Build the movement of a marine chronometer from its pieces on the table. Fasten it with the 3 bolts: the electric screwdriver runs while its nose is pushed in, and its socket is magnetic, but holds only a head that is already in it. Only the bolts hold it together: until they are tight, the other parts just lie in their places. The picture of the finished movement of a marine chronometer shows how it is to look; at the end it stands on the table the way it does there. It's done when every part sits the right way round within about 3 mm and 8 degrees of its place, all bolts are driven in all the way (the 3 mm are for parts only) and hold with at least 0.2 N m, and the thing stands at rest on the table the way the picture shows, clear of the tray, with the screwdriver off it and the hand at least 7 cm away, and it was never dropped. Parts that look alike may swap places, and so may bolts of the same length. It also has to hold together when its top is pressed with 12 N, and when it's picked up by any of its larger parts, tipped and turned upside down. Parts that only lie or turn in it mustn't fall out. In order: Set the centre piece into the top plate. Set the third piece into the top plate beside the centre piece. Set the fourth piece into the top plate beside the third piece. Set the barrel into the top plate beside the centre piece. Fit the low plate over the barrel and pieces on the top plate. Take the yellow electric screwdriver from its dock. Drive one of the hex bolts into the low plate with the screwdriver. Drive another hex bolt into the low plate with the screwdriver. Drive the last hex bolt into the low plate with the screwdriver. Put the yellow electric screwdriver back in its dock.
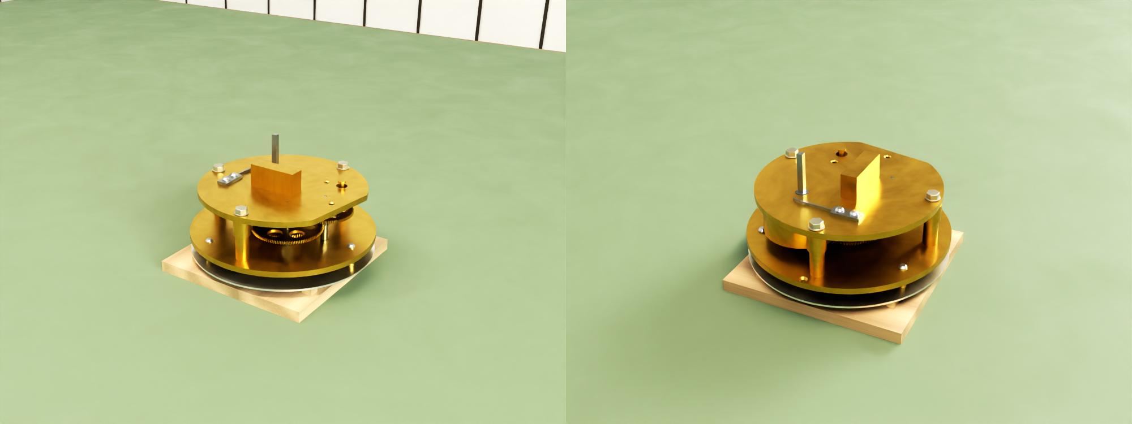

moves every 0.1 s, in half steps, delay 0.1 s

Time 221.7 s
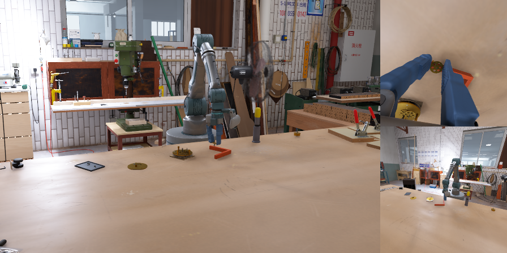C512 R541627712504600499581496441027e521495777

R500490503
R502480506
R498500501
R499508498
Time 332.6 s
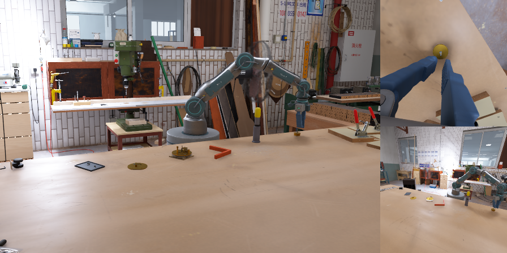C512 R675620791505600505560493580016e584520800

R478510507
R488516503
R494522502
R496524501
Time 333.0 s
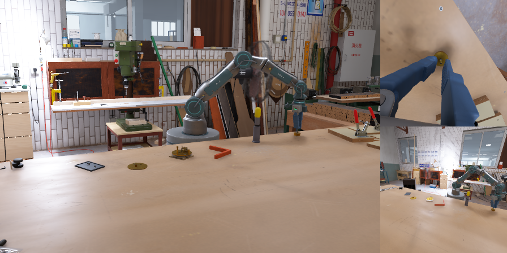C512 R672623793505600506560492580016e583519800

R497520499
R496512498
R496504498
R496500498500500500500
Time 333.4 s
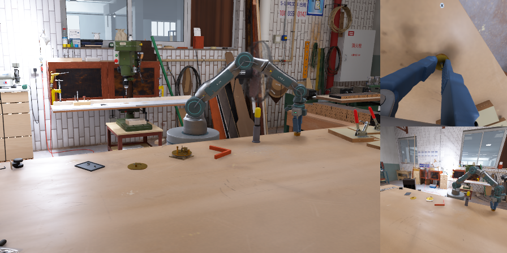C512 R671628792505600506560493580016e584520800

R497500499
hold
R497498502500500500484
hold
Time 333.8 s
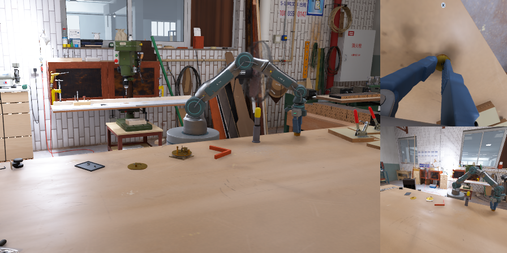C512 R671628792504600506560493580016e584520800

R498496501
hold
hold
hold
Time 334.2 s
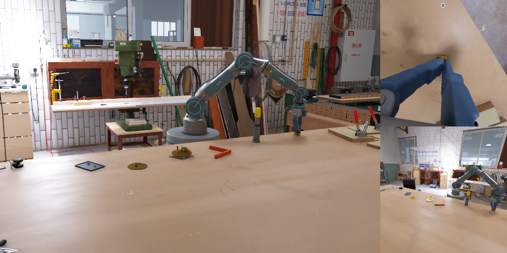C512 R671628792504600506560493580002e584520800

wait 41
R498492501
R497484499
R496474498
R493462497500498500500
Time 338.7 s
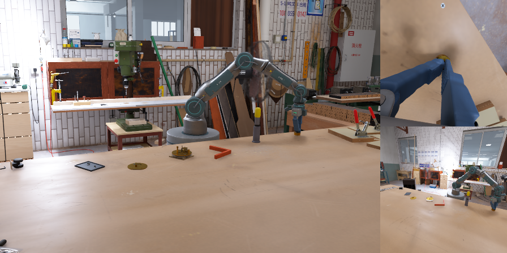C512 R671627792504600506560493580002e584520800

R491450497
R487440494500498500500
R479430490500496500500
R471420485500492500500
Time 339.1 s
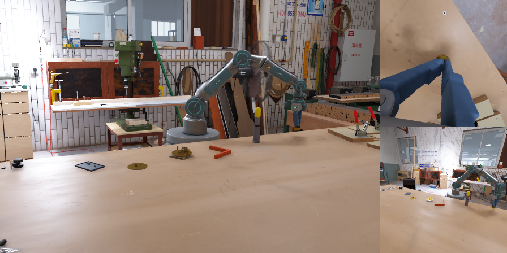C512 R669618791504600506559492581002e580516800

R464414480500490500500
R455412476498490501500
R443412469498488501500
R434414464498486501500
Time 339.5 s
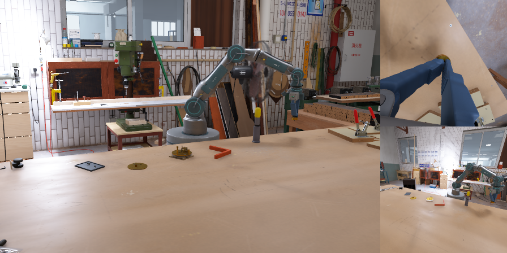C512 R662601786504600506553493584002e570508799

R428422459498484501500
R425430457498482501500
R421436453498480501500
R419442452499480503500
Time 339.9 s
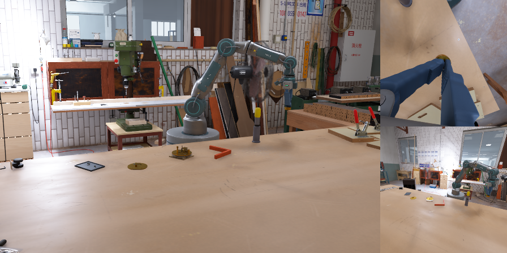C512 R648584778504600506543493590002e555500798

R417448450499480503500
R415454448498480501500
R411460447498478501500
R411466444499478502500
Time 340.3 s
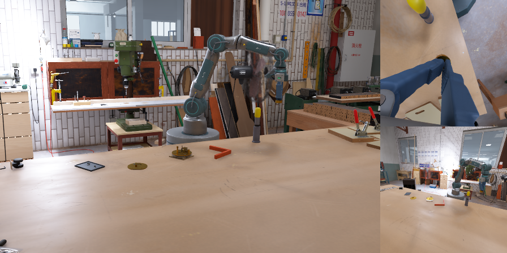C512 R631573767503600506529494595002e541495798

R413472437498478502500
R417476429498476502500
R422480423498476500500
R427484418498476500500
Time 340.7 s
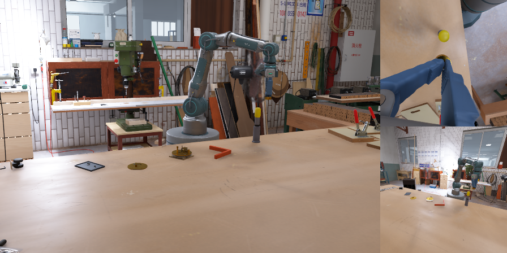C512 R613567754502600506512494599002e531492799

R429488415498476502500
R428490416498478502500
R426490418498478502500
R423490423498478500500
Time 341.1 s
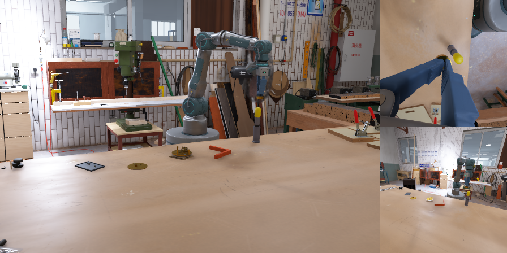C512 R597565736501600506495494600002e527492796

R417492426498478500500
R413496430498480502500
R409496437498480502500
R407498444498480501500
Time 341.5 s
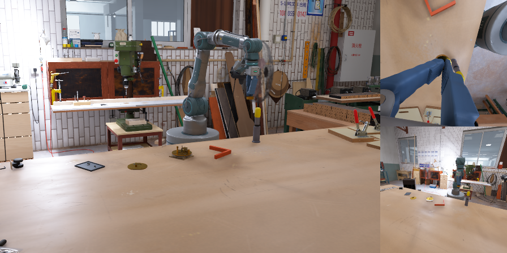C512 R580563721501600506479495598002e524492793

R403498447498480501500
R401500450497478501500
R399502456499478502500
R397504461499480502500
